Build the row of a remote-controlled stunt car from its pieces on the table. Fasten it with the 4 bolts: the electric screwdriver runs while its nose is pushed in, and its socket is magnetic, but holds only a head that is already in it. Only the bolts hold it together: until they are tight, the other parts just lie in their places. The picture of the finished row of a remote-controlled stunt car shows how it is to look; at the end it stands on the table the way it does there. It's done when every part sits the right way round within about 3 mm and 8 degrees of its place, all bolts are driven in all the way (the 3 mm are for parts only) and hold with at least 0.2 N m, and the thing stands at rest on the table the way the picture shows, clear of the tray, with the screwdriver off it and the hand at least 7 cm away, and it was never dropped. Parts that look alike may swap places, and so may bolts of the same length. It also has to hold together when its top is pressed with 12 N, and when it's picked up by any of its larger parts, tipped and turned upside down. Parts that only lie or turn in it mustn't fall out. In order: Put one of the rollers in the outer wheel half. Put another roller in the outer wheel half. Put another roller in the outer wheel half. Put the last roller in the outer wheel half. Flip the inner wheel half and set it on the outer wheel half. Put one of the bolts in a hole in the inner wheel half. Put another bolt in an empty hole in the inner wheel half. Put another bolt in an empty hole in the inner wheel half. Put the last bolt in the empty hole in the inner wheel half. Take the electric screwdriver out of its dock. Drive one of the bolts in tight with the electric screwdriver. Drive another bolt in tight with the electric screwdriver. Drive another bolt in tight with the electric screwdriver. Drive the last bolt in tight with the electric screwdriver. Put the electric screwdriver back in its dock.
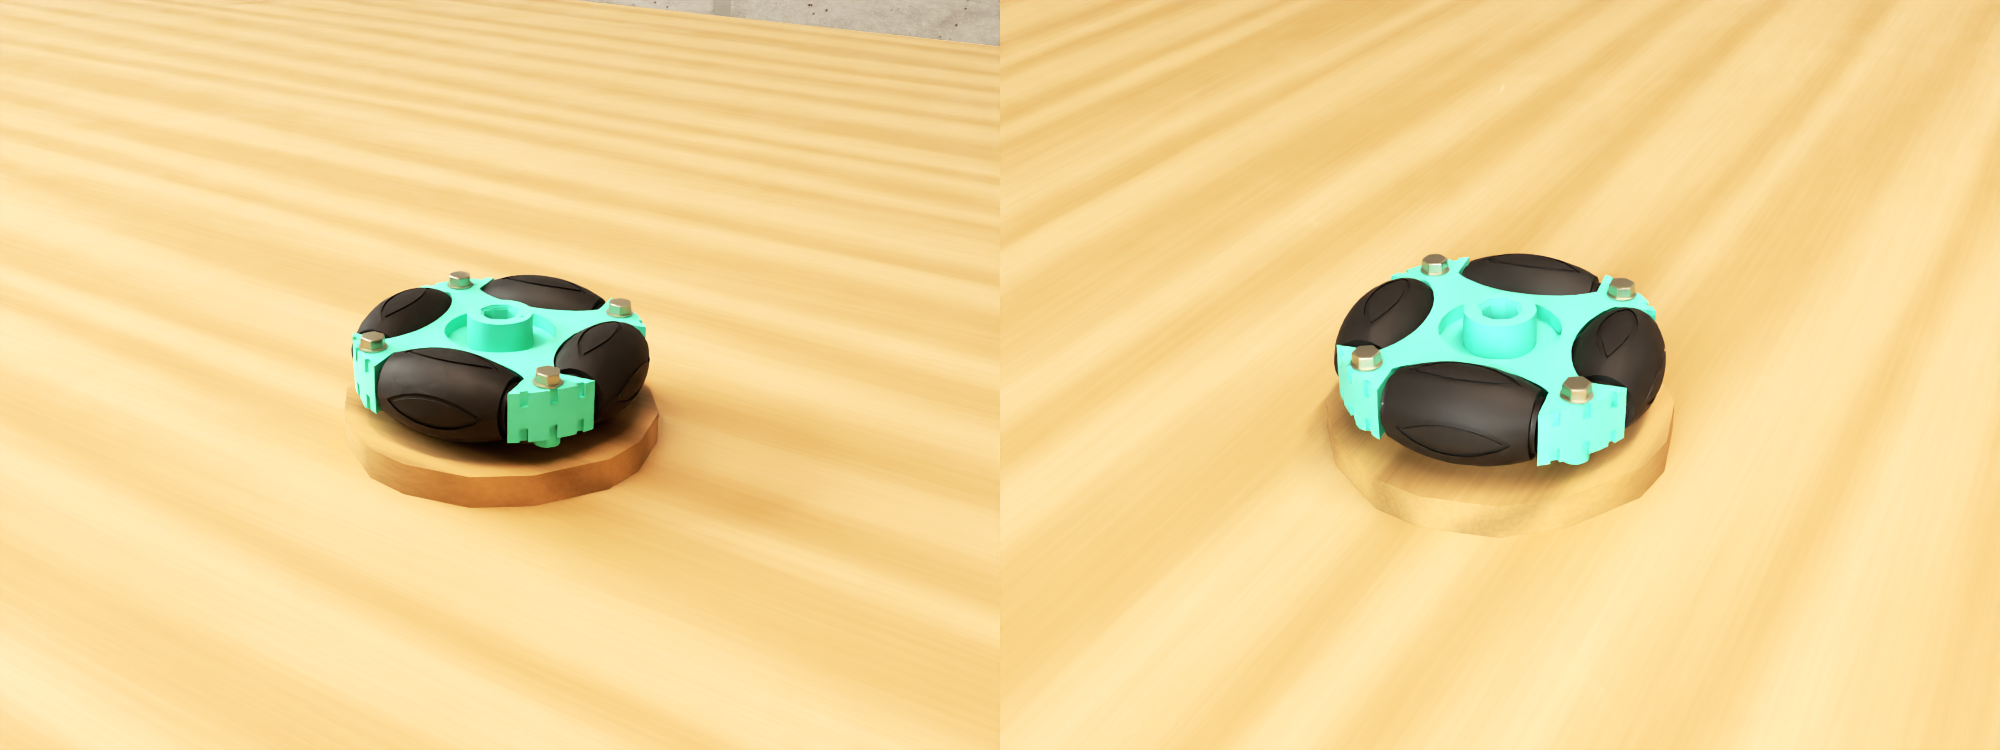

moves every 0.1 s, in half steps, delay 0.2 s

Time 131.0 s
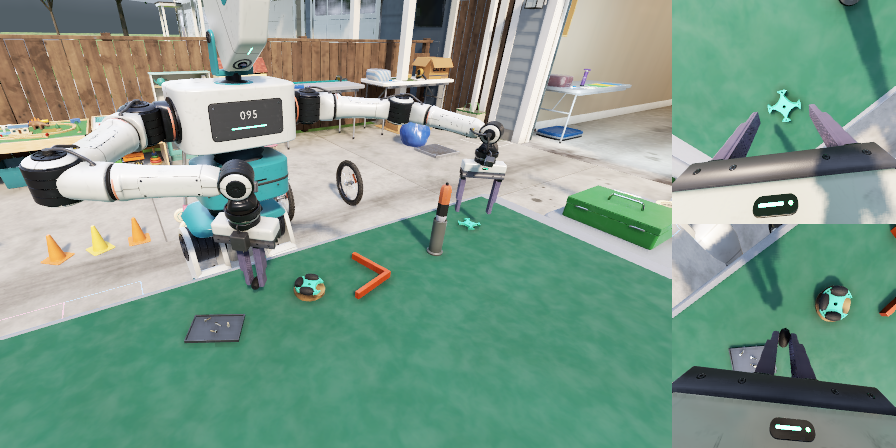C529 R457621410501599515598501483020e379552391 L617626515500600502401500512092e552549551

R592508538
R595510538501500498500
R584516535501500498500
R563522526
R539526515500500497500
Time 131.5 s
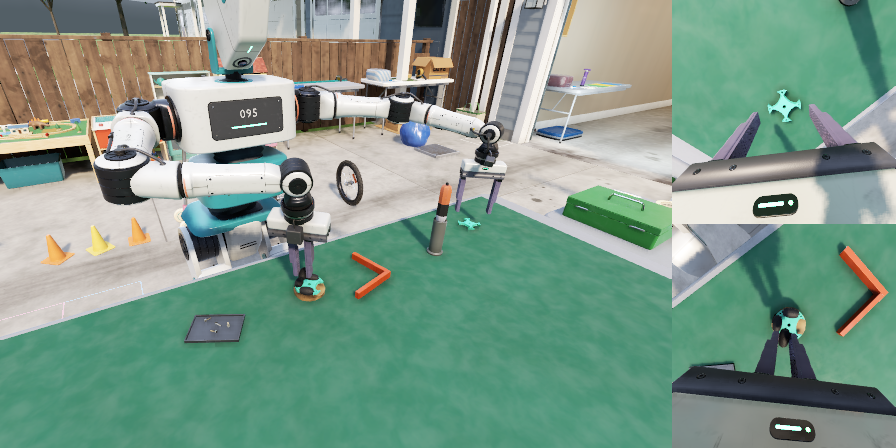C529 R485623421502598518598502482020e410553398 L617625515500600501401500511092e552549551

R519528505
R507528498
R500522497
R498512499
hold
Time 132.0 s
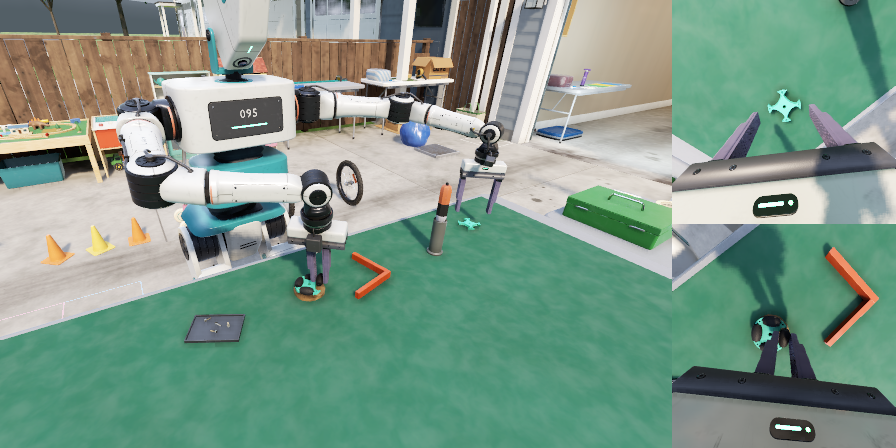C529 R490630423503598517598501482020e415556401 L617625515500600501401500511092e552549551

hold
R500500500
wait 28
R500502500
hold
R500504500
R499506502
R498506499
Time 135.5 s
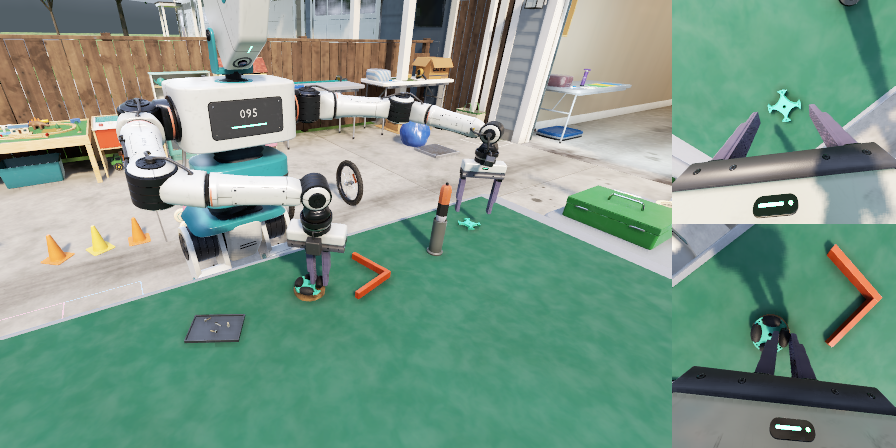C529 R490631423503598517598500482020e414557401 L617625515500600501401500511092e552549551

R500506497
R500504497497500500500
R498502499492500501500
R498500499486500502500
R498502499485500503500
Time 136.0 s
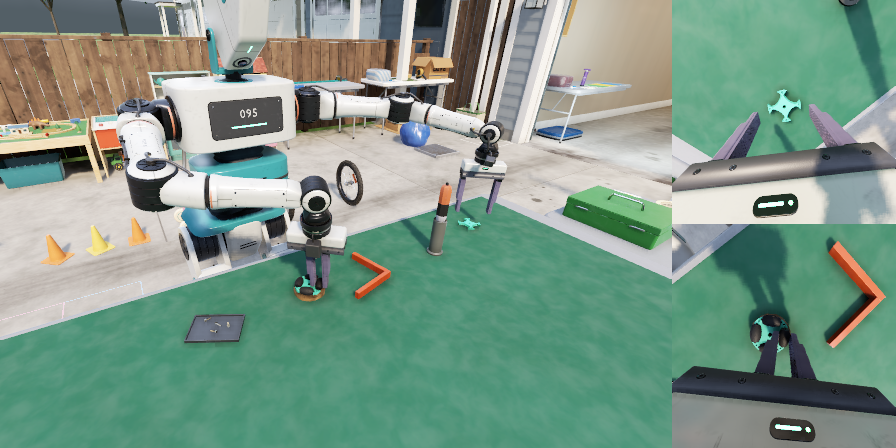C529 R490632423503599517598500482020e414558401 L617625515500600501401500511092e552549551

R500502500485500503500
R502502501486500502500
R502504501490500503500
R500504503496500502500
R500502503497500500500
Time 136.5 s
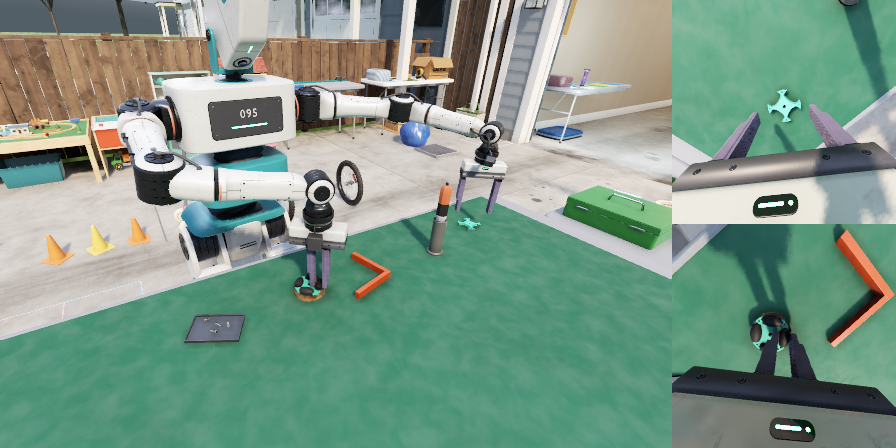C529 R490633423500600503598500482020e417555402 L617625515500600501401500511092e552549551

R500500500
hold
hold
hold
hold
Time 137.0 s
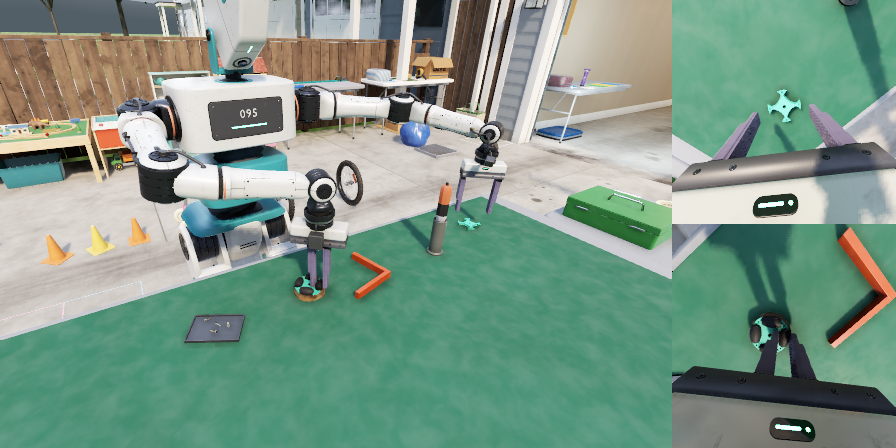C529 R490633423500600500598500482020e419555403 L617625515500600501401500511092e552549551

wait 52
R500500500500500500514
R500500500500500500508
hold
hold
hold
hold
R499492502 L500508500
R499470502503500500500 L500524500
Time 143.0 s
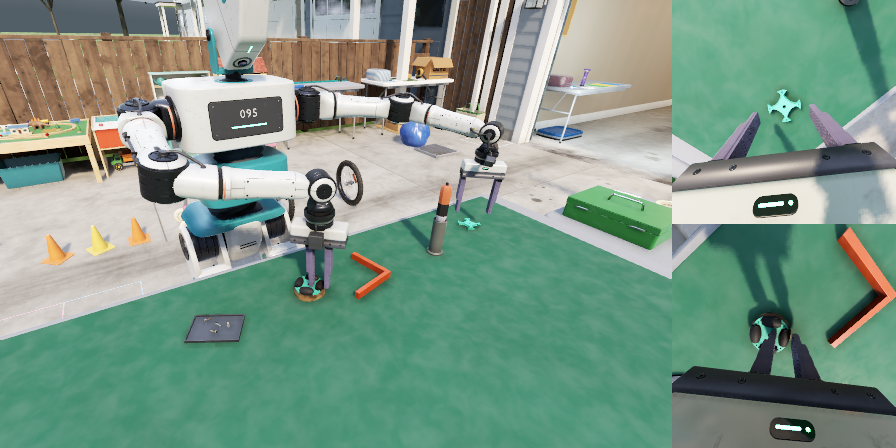C529 R490633423500600500598500482028e419555403 L617625515500600501401500511092e552549551

R493448502510500500500 L499536502
R484434505527498498500 L500536500
R475428509545498494515 L498528499
R470428510559502490500
R467426510566504483536 L500502500
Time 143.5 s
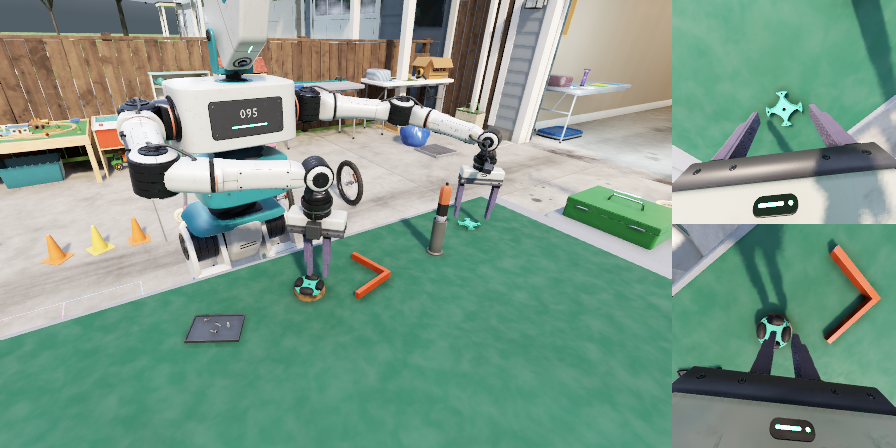C529 R488623424501599510598501483028e415552400 L617632515500600502401500511092e552551550

R467424510567506476500
R469422507564512469535 L500500500
R468424503563518465500
R464424500558522464508
R466420499553526460500
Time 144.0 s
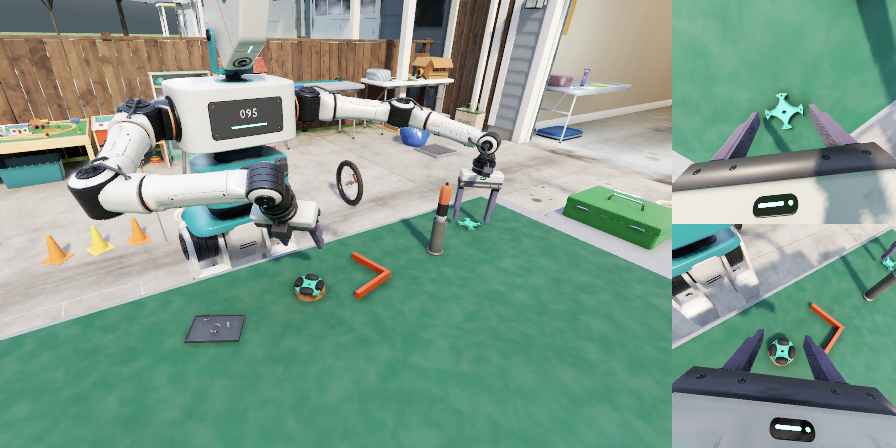C529 R480602426521575563597493476084e392560393 L617634515500600501401500512092e552552549

R468416496547532458500
R469416491543540457500
R467420490538542461500
R467428487530540468500
R471438488524534476500
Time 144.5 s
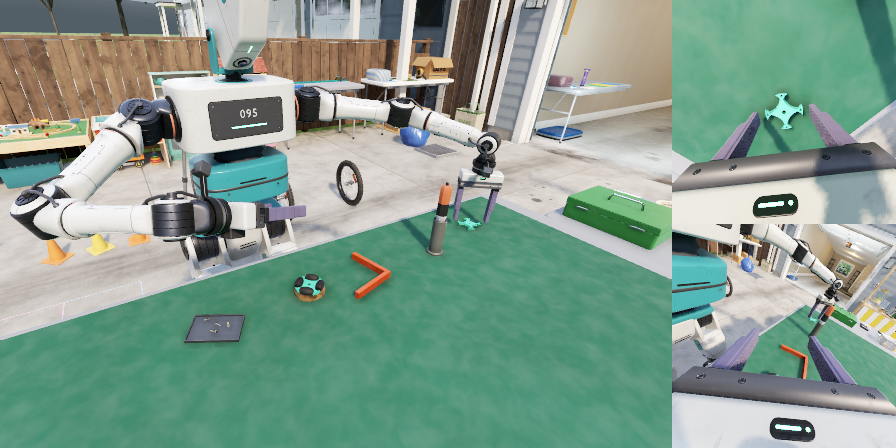C529 R470580425561525575579476444092e359573398 L617634515500600501401500511092e552552549

R476454492513518487500
R481470495505506494500
R491486498
hold
hold
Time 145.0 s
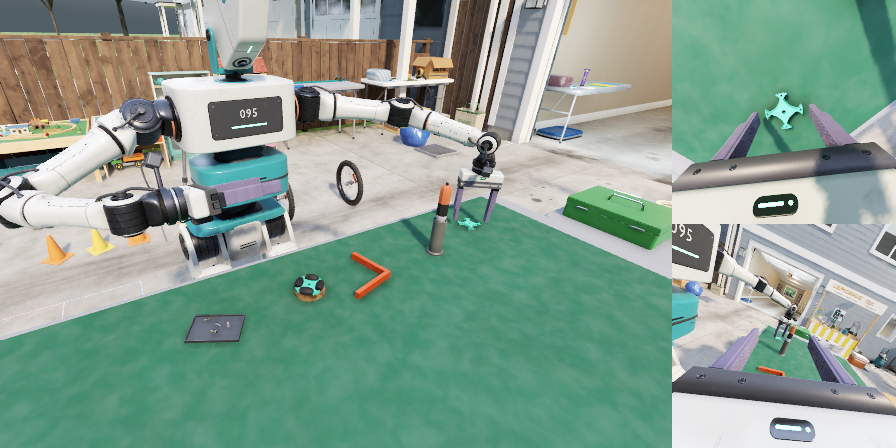C529 R463565422581500559557474422092e338571407 L617634515500600501401500511092e552552549

hold
hold
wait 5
L500506500
L502516501
L502520501
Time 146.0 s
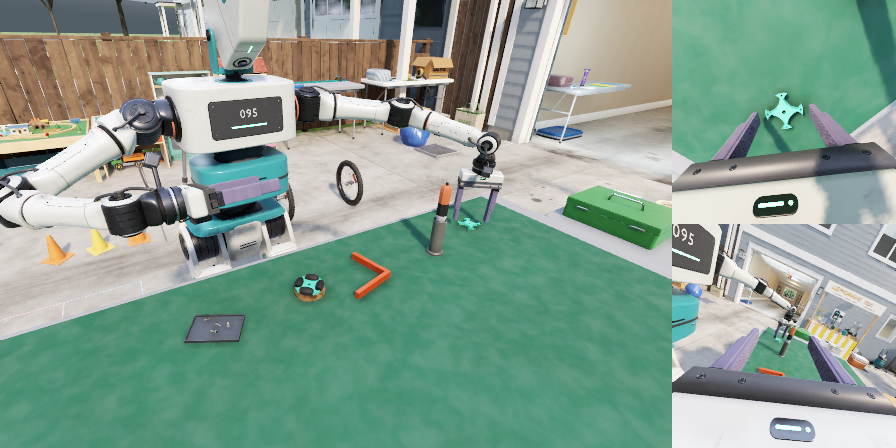C529 R463565422580500560558474422092e338572407 L617634515500600501401500511092e552552549

L500518500
L498514499
L500510500
L500506500
hold
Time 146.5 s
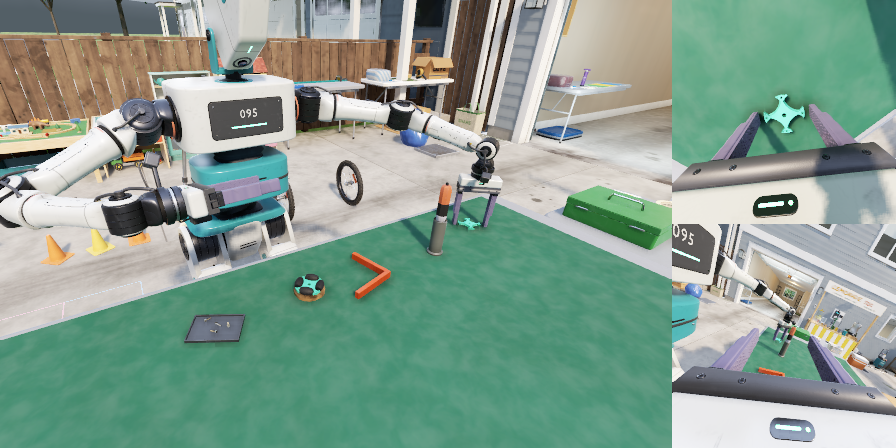C529 R463565423580500560558474422092e338572407 L617638515500600501401500511092e552554548

hold
L499500502500498500496
hold
hold
L500500500500500500496
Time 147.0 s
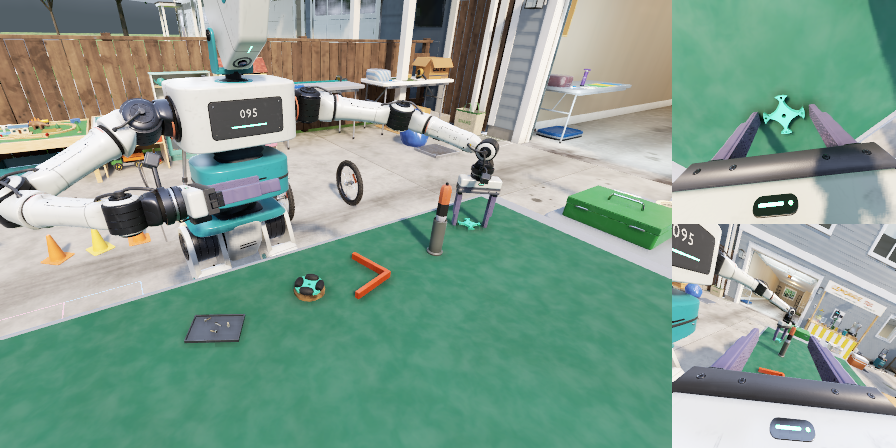C529 R463565422580500560558474422092e338572407 L616639515500600501401500511091e552554548

hold
L500500500500500500496
hold
L500500500500500500496
hold
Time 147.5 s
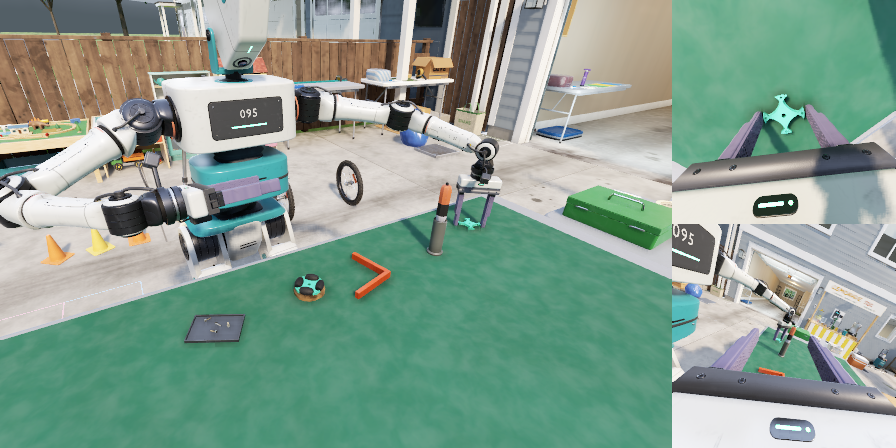C529 R463565423580500560558474422092e338572407 L616639515500600501401500511080e552554548

L500500500500502500496
hold
L500500500500500500496
hold
hold
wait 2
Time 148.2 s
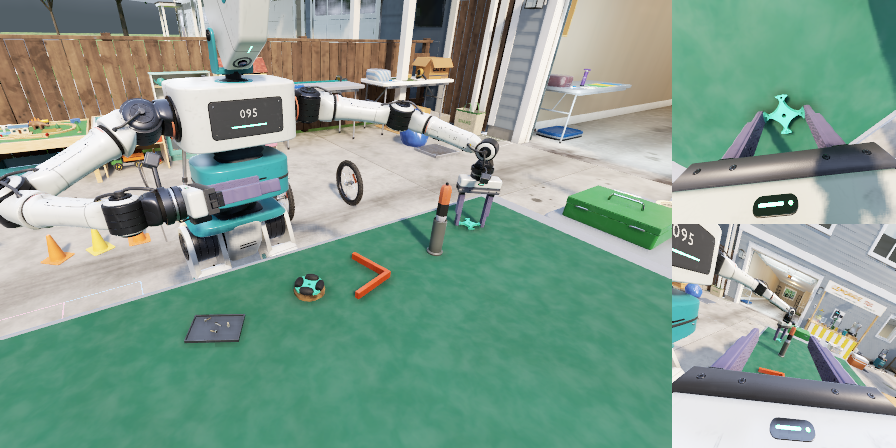C529 R463565423580500560558474422092e338572407 L616639515500600501401500511073e552554548

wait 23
L501486498
L500464497
L483444492499500502500
L461432482495500504500
L439434471488500503500
L421444462481502505500
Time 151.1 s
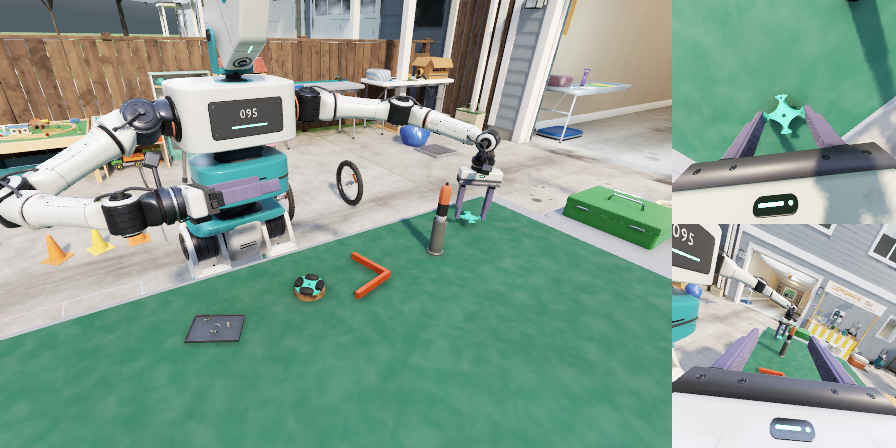C529 R463565422580500560558475422092e338572407 L614630514500600500401500511073e552551552

L410454456474502510500
L409460455471500515500
L404462454468500518500
L400462453466500521500
L401464454467500523500
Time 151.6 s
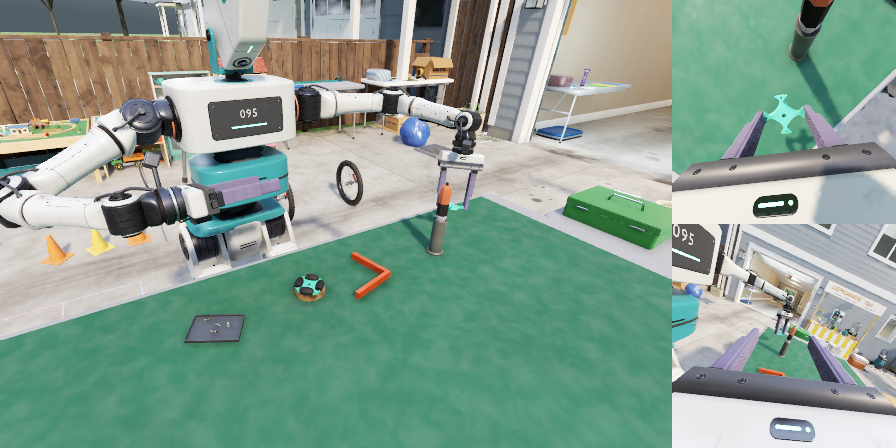C529 R463565422580500560558475422092e338572407 L589615502491597476401494513073e545546574

L406466455469500524500
L407466453471498528500
L407464451472498529500e484506523
Re498492496 L404462448475498529500
L404460448478498531500
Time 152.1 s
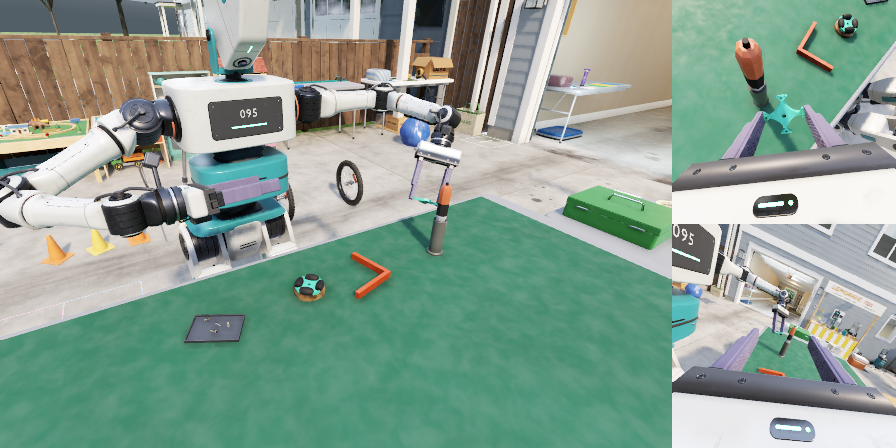C529 R463565423580500560558474422092e338572407 L562605489471582451404476515073e539546584

L405460449479498534500
L406462448480498535500
L409462445485500536500
L410460443487500536500
L414458444489500534500
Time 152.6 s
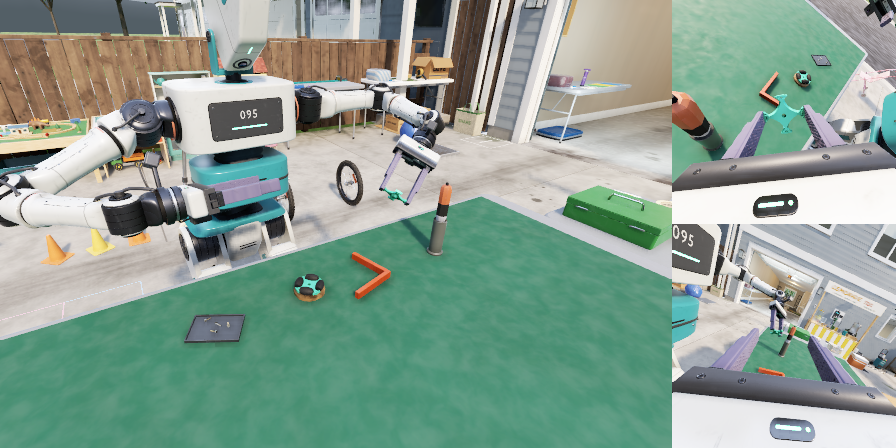C529 R463565423580500560558474422092e338571407 L539595476452562438414453519073e538546586

L418456446490500535500
L419458445493500538500
L418460442495502536500e523506457
L420460440497502536500
L420460440500502536500e526506444
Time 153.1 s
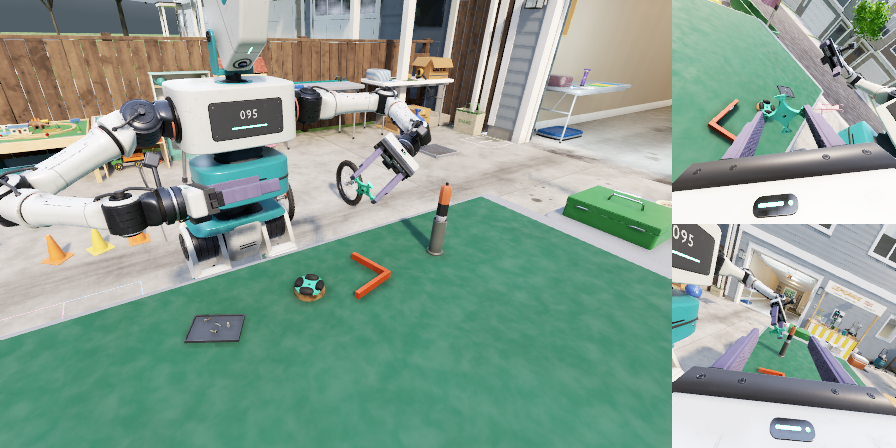C529 R463565423580500560558474422092e338570407 L513583459433535434437426525073e544548576

Re501508498 L422462444502504537500
L422462447503504535500e523510437
L424460448504504534500
L426458448506506532500
L434468454506506528500
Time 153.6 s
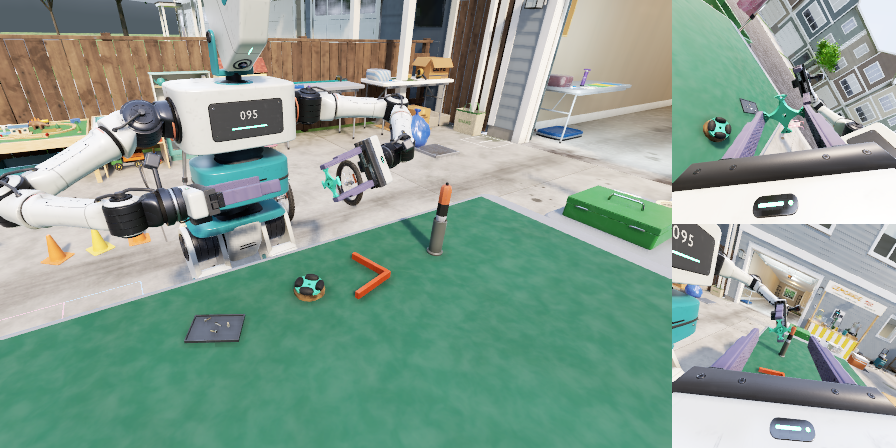C529 R463565423580500560558475422092e338571407 L493573445423514437464410525073e549551563

L449476461507504521500
R513500510 L462482471505502514500
R530502520 L473488479
R544502529 L481492485500500503500
R546502533 L486494492
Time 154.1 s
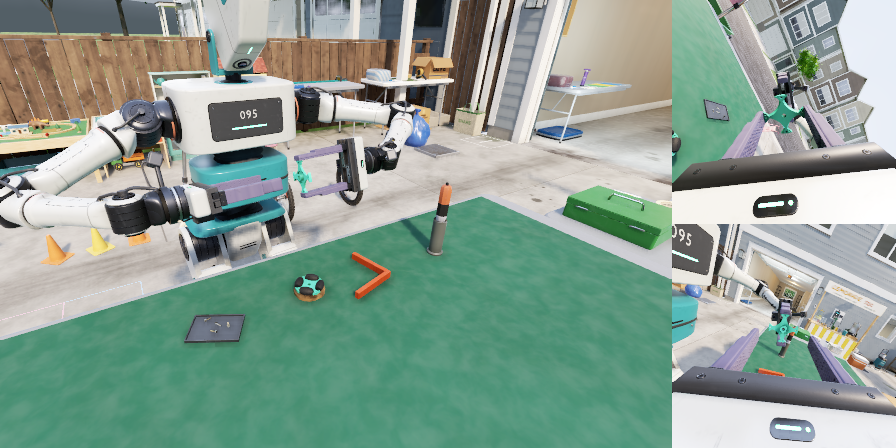C529 R465565424580500560558474422092e339571406 L478566434419501441484404521073e552554546

R538500529 L491496495
R528500522
R520498513
R515498509
R508500506
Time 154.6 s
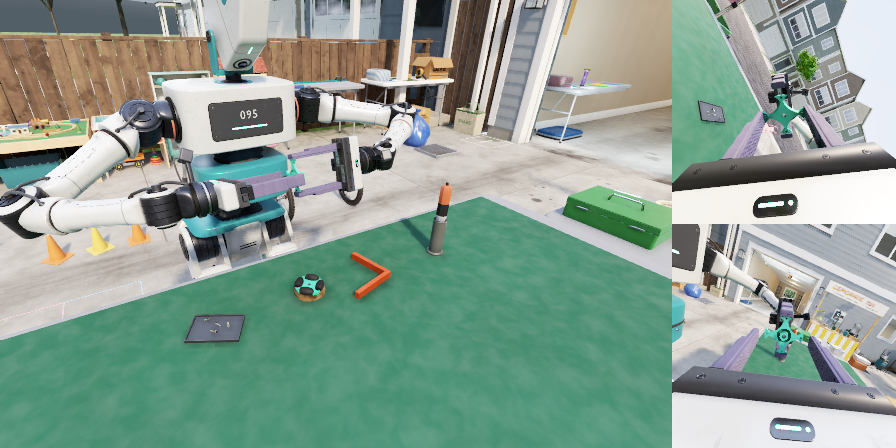C529 R475565431580500560558474422092e348576403 L475564432419501441484403521073e552555543

hold
R500500500
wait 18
R500498503499500502500
R502498504498502503496
hold
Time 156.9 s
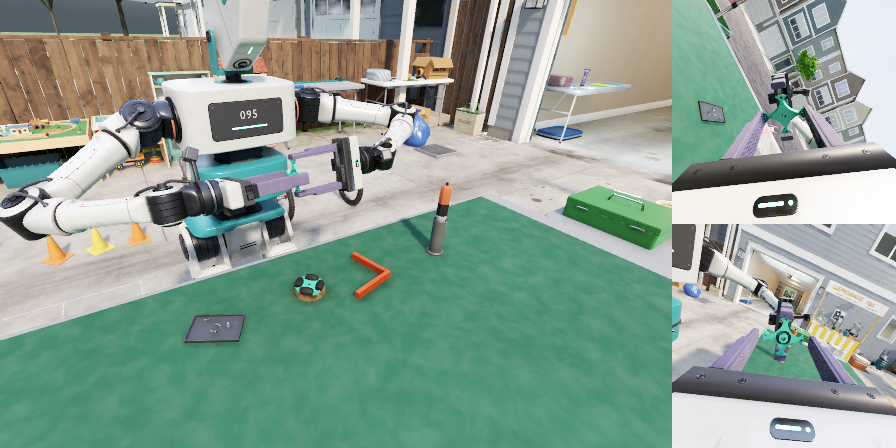C529 R476565432580500560558475422092e349576403 L475565432419501441484403521073e552555543

R499500502500500500500
hold
R500500500500500500496
hold
R500500500500500500496
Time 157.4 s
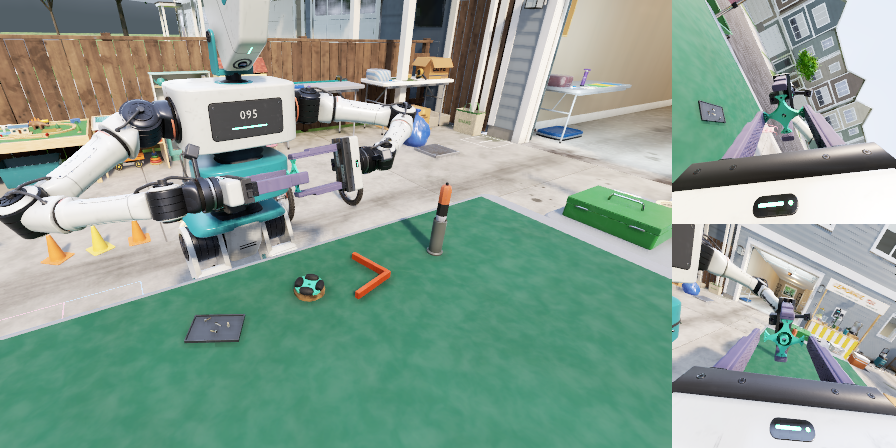C529 R477565433581501559557474422084e349575403 L475565432419501441484403521073e552555543

hold
R500500500500500500496
hold
R500500500500500500496
hold
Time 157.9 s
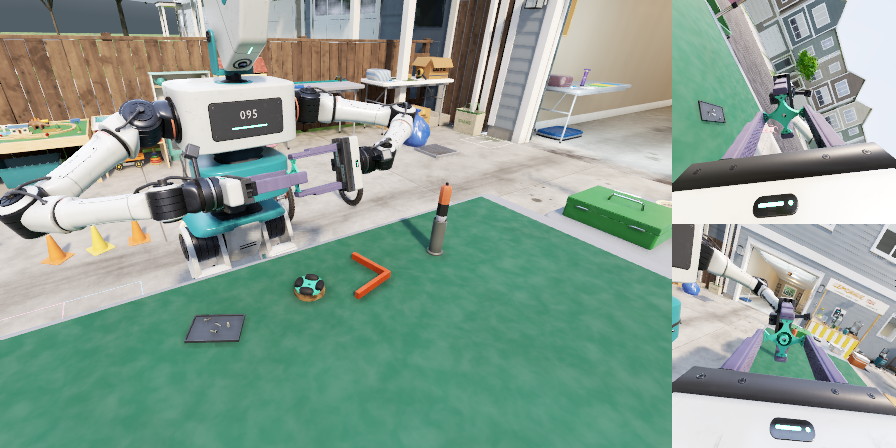C529 R477565433581501559557474422076e349575403 L475565432419501441484403521073e552555543

R500500500500500500496
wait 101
L500500500500500500519
hold
hold
hold
L506500505
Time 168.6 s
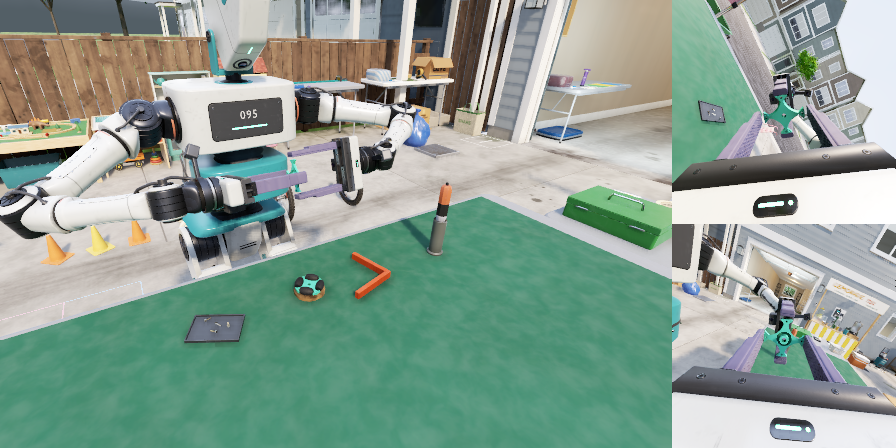C529 R477565433581501559557474422073e349575403 L475565432419501441484403521092e552555543

L523502516
L545502527498500499500
L566506536492502494500e496486545
R502506501500498503500 L575514530485504483500
R504524501500492510500 L575532505472510468500
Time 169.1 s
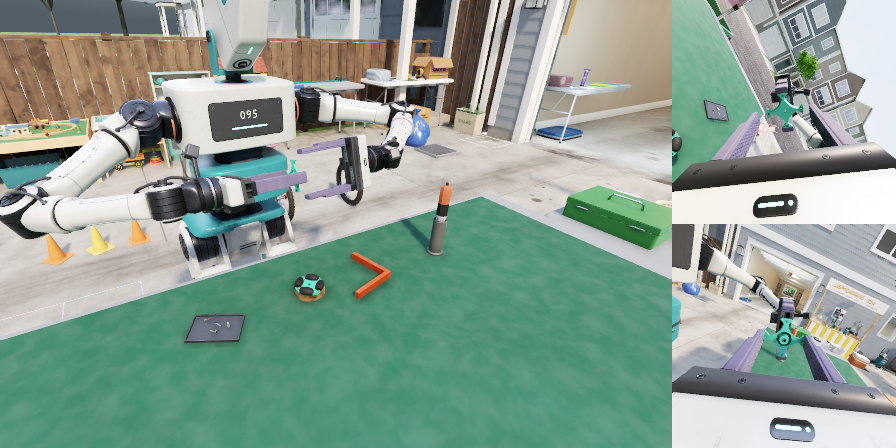C529 R477565433581501559557474422073e349574403 L485565437419501442482404523092e552553550

R510544500498484522500 L566552483460516454504
R510558500498476539500 L551572474456520449500
R509564502494472551500 L538584477458522447500
R507568501486474557500 L530594480459524445500
R507570501478480561500 L528598484462528445504e498510440
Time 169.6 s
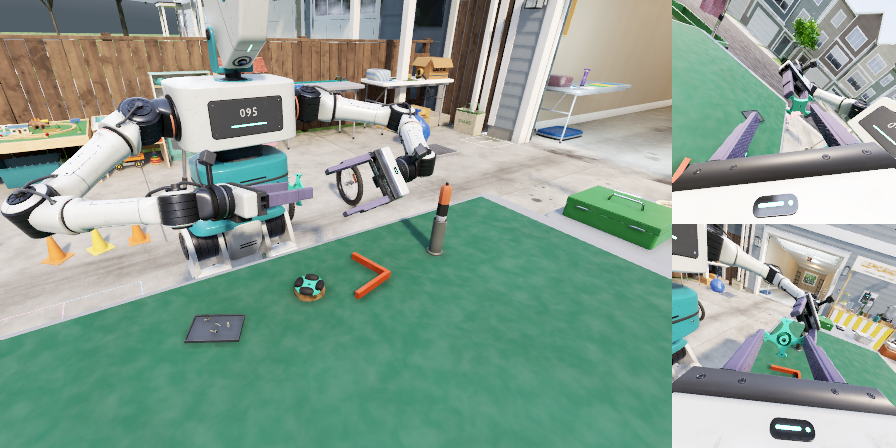C529 R478575433569518570572488432073e356572399 L500578435415514450456428554096e552555544

R505570496472488559500 L524600486466532446500
R505570491466494557500e581438484 L524598486469536446503
R507568488461500553500 L523598487470540447500
R507568485456504550500 L521596489475542450500
R505568484452510546500 L521590493483542457500
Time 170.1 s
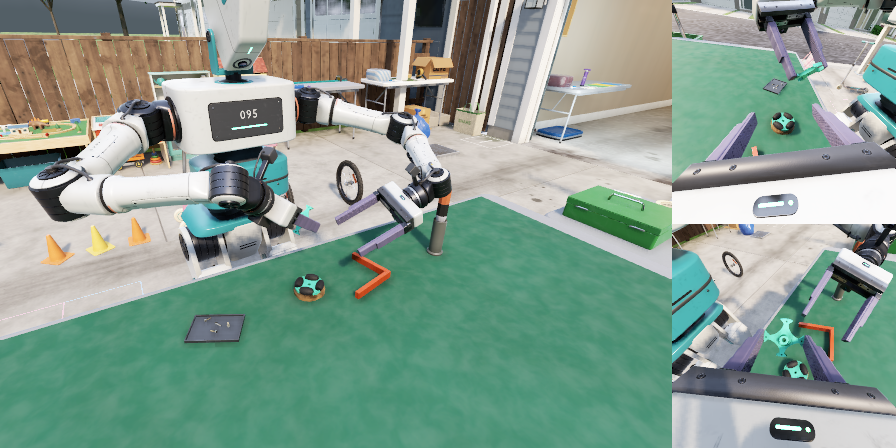C529 R480594432535565567579517442073e380559392 L507605431416544467455478586103e551559527

R506564482448514541500 L515578497489536466500
R506562479446516534500 L508560499493522479500
R507560481447520530500 L503542500
R508558483451520520500 L500520500
R508556483459516514500
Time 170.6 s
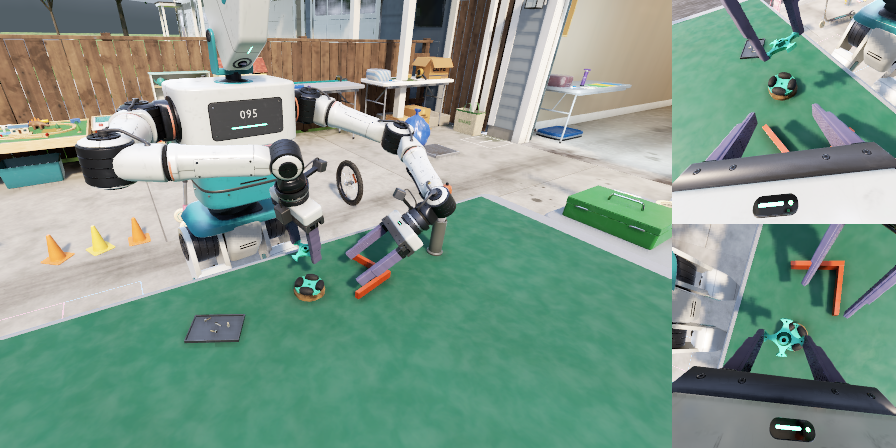C529 R482612427508596525564515424073e401545394 L511626430425564485481501598103e545562510

R507552491477508507500e541498519
R507548498490502503500
R503538500
R500530500
R500518500
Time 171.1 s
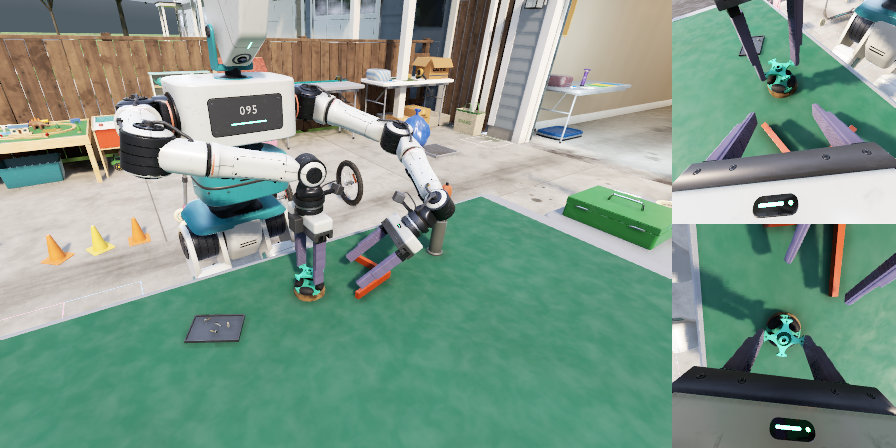C529 R484628424499600499555500417073e416543400 L511628430425565484480501598103e544562509

R500512500
hold
hold
hold
hold
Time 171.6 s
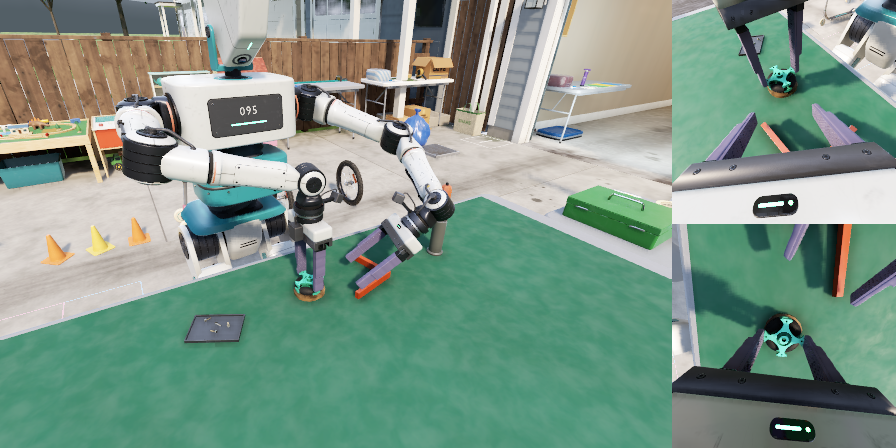C529 R484630424499600499555500417073e416545400 L511628430425565484480500598103e544562510

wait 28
R500502500
R499502502
R499504502
R497504500
R497504500
R500504500
R500506500
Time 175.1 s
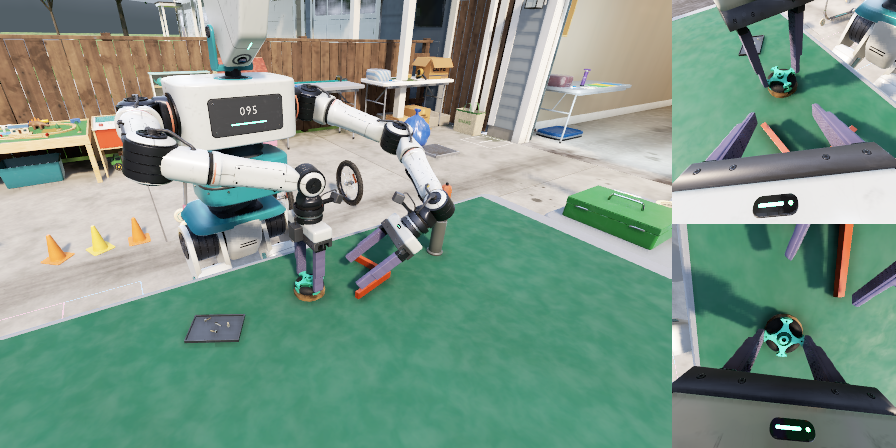C529 R483631424499600499555500417073e415545400 L511628430425565484480500598103e544562510

R500506500
R500506500
R500508500
R500506500
R500504500
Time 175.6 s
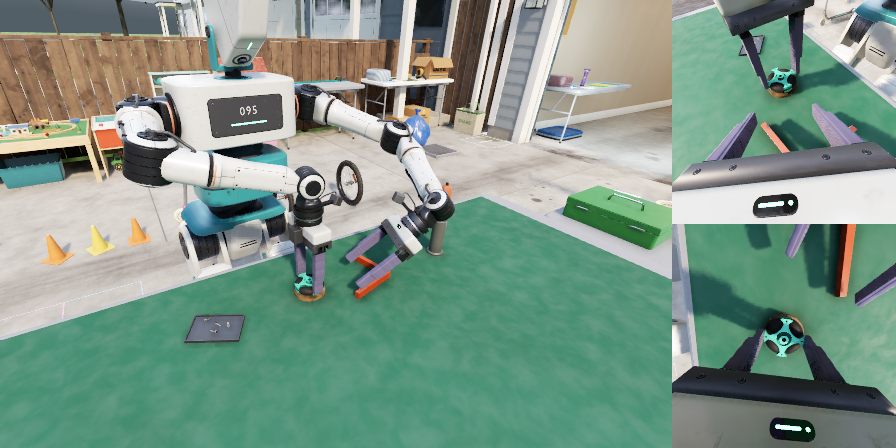C529 R483633424499600500555500417073e416546400 L511628430425565484480500598103e544562510

hold
R500502500500502500500
hold
hold
hold
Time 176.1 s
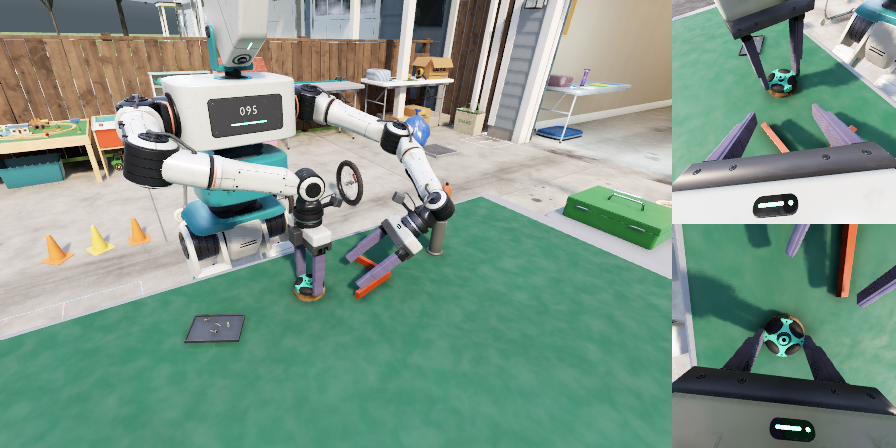C529 R483634424499600500555500416073e416546401 L511628430425565484480500598103e544562510

hold
hold
hold
hold
hold
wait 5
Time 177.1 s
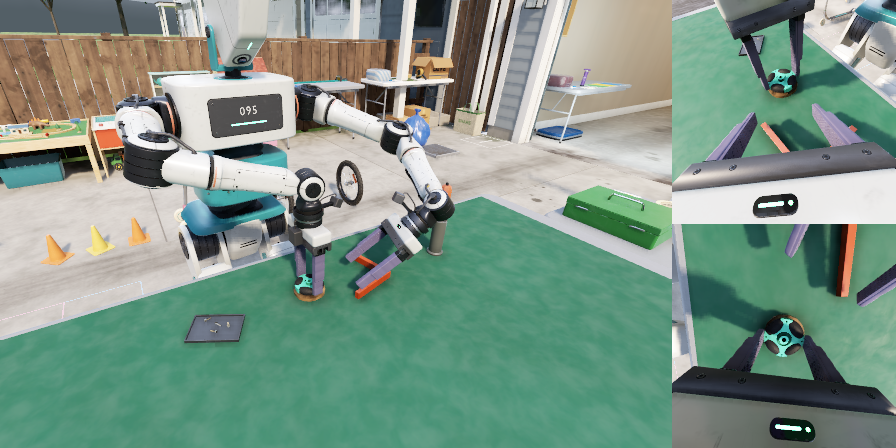C529 R483634424499600500555500416073e416546401 L511628430425565484480500598103e544562510

hold
hold
hold
hold
hold
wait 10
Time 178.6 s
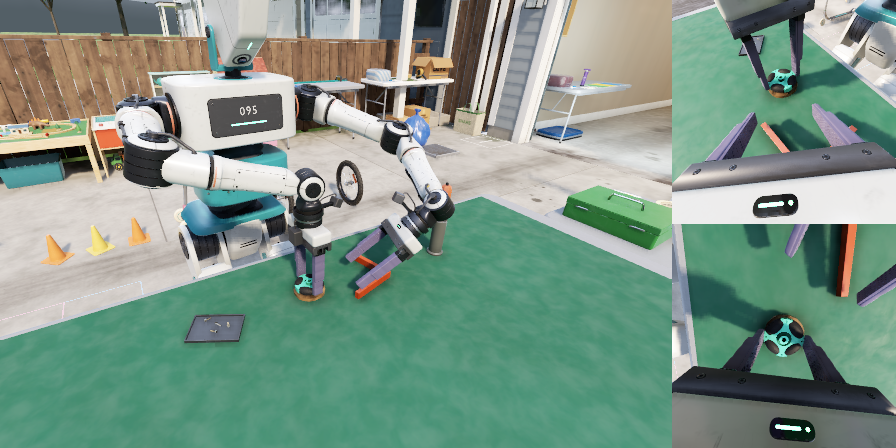C529 R483634424499600500555500416073e416546401 L511628430425565484480500598103e544562510

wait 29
R500502500500500500514
R500502500500500500513
hold
hold
hold
hold
R500494500
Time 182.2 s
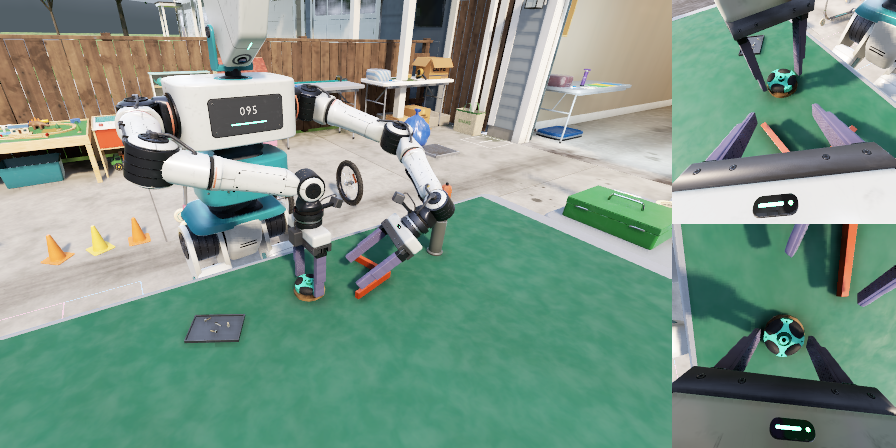C529 R483634424499600500555500416086e416547401 L511628430425565484480500598103e544562510

R500476500
R496460495500506500500
R481458483500522500500
R466466471500540500463
R457476464502554501500
R452486460502562501460
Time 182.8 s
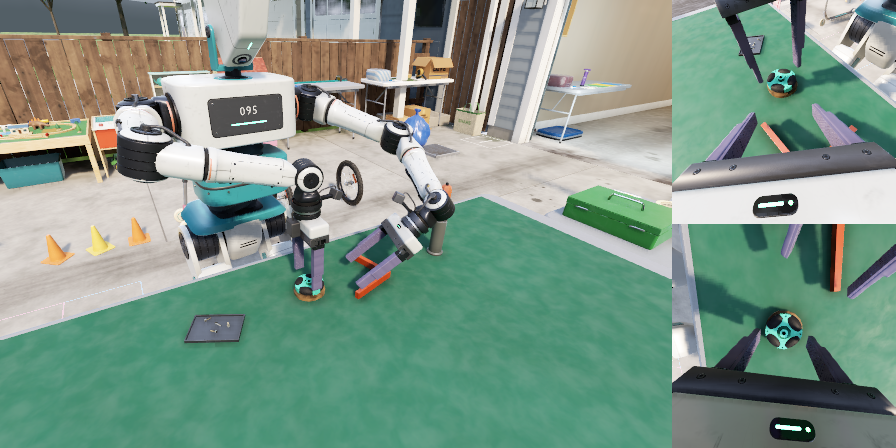C529 R481627423499600500548500412086e413543399 L511628430425565484480501598103e544562510

R451494459502566501460
R448500460502568501460
R449506461502566501473
R451508459502566501500
R452508460500566503500e451494492
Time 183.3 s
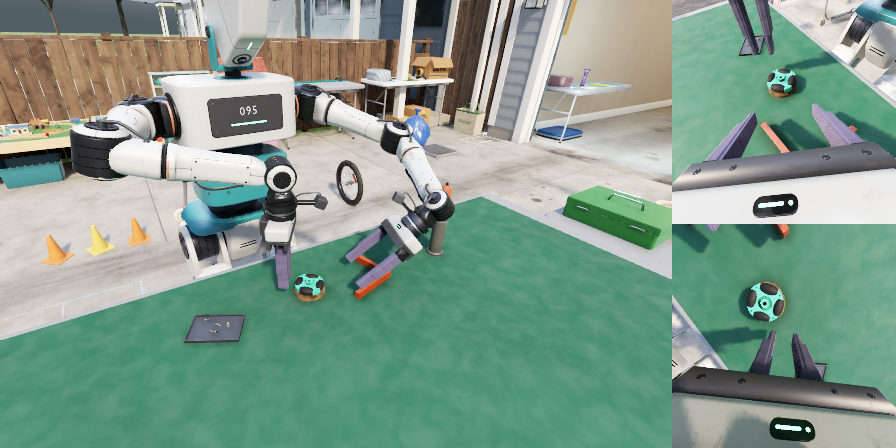C529 R468623412499600501491501400019e398540393 L511628430425565484480500598103e544562510

R451506462500566503500
R451506459500568503500
R449508458500566503500
R450512456500564503500
R453514456500560503500
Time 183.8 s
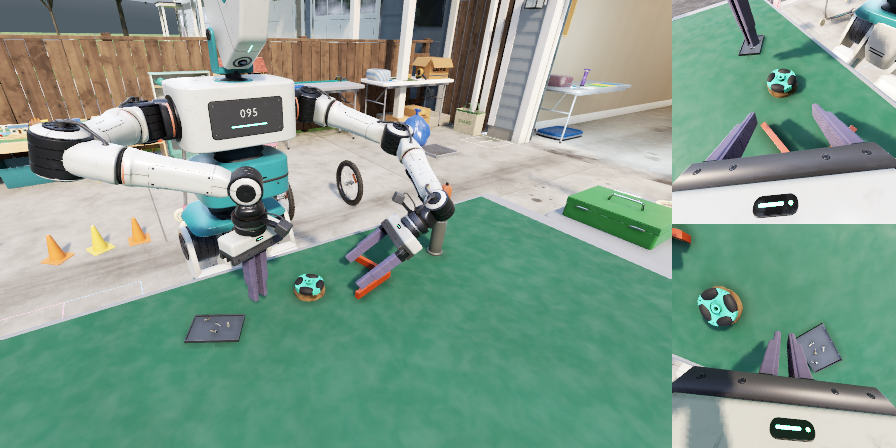C529 R455625401499600502433501426013e383540391 L511628430425565484480500598103e545563510

R457516461500544503500
R463518469499526502500
R479522481500512500500
R492524494
R498516499
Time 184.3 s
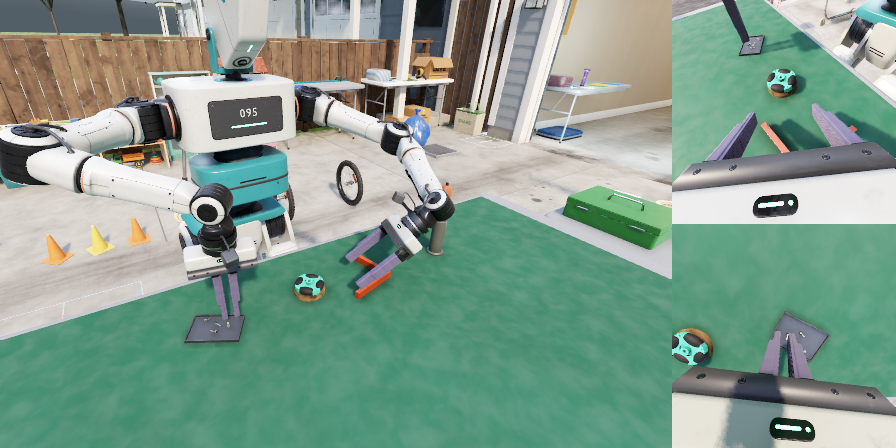C529 R442630390499600503406500466013e370543391 L511628430425565484480500598103e545563510

hold
hold
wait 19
R500502500
R500512500
R500522500
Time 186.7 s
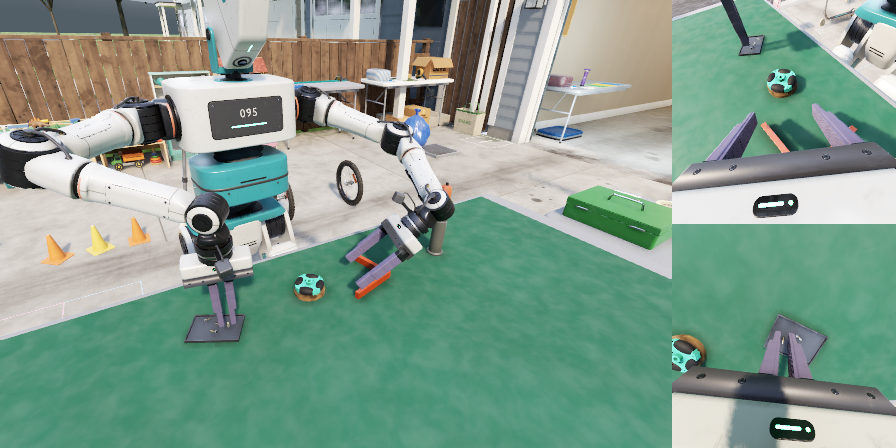C529 R442632390499600503406500466013e371544391 L511628430425565484480500598103e545563510

R499524502
R499520502
R502514501
R502508501
R500504500
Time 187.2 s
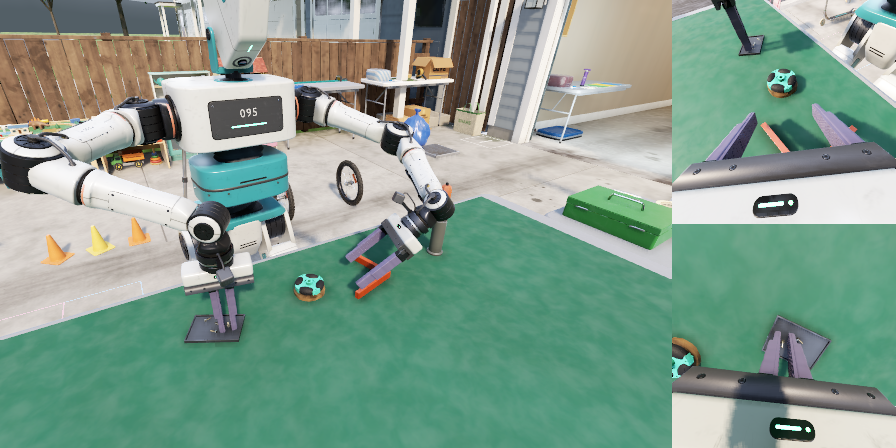C529 R441638390499600503406500466013e372546391 L511628430425565484480500598103e545563510

hold
R500502500500500500497
hold
hold
R500502500500500500497
hold
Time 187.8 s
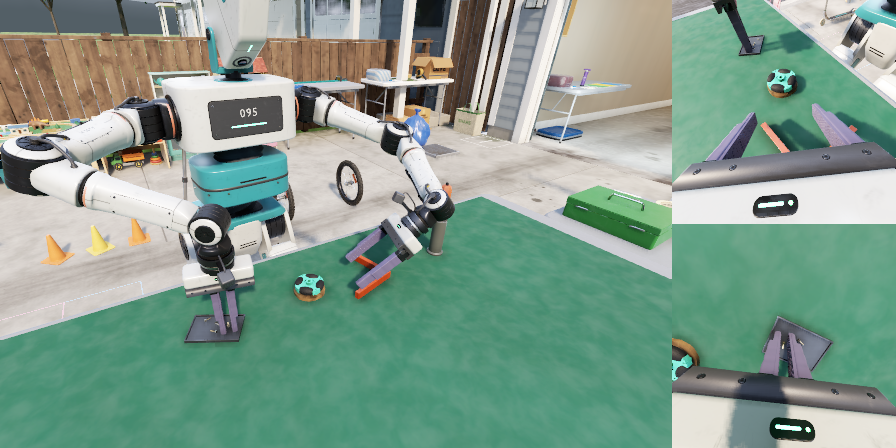C529 R442638390499600503406500466010e372546391 L511628430425565484480500598103e545563510

hold
hold
R500502500500500500497
hold
hold
R498502499500500500507
